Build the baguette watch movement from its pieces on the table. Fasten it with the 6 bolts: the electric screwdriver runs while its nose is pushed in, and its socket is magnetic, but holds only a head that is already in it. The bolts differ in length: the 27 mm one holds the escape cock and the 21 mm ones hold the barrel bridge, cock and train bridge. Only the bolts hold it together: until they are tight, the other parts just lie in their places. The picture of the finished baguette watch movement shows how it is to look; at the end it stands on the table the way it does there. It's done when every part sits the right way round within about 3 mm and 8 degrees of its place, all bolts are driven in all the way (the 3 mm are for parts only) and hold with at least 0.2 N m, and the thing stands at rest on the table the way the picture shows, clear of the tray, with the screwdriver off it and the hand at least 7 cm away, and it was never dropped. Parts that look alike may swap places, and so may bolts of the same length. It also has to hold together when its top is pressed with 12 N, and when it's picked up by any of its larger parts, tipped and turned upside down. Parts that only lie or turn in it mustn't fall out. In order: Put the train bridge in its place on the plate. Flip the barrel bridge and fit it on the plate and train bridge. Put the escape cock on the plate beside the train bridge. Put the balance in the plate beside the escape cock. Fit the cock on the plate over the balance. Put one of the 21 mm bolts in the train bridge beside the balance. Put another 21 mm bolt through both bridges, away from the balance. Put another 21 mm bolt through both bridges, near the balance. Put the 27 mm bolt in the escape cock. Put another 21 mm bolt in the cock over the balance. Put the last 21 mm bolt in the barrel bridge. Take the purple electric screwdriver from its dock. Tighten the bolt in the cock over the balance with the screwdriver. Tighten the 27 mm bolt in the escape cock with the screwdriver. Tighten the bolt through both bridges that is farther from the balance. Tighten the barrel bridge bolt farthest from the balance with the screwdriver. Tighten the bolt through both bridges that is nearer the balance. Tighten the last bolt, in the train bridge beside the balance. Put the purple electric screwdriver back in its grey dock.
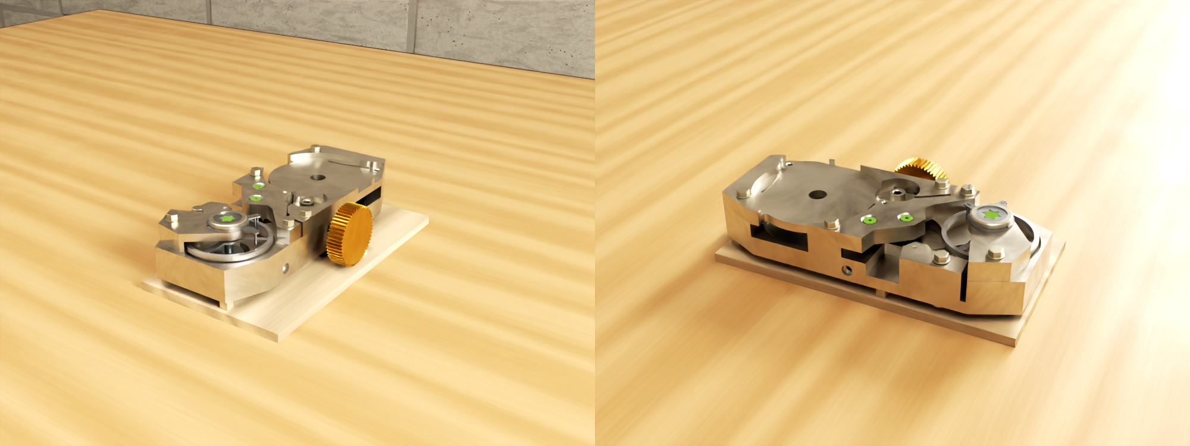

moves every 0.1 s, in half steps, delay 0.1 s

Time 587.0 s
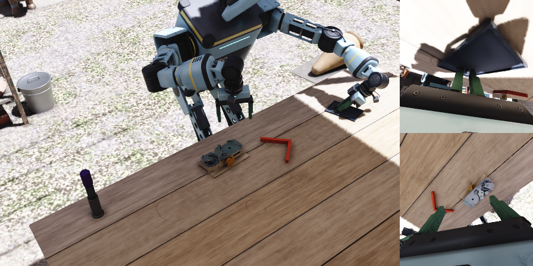C538 R512757594500600500400500493104e441721619 L634819683433573514479500402014e631758738

hold
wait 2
L500500500500500500486
hold
hold
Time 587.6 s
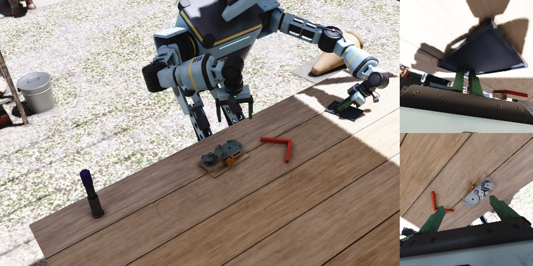C538 R512757594500600500400500493104e441721619 L634819683433573514479500402008e631758738

hold
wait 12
L498490499
L498480499
L500468500
